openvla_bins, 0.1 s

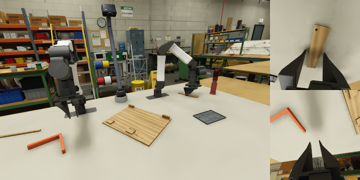R -259 107 521, 16 99 4, 93 -16 34, 26. L 441 31 1029, 15 96 22, 72 -26 65, 56. Camera 1161, -5 -94 -33

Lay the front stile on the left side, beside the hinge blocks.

128 128 128 128 128 128 89 128 128 128 128 128 127 113
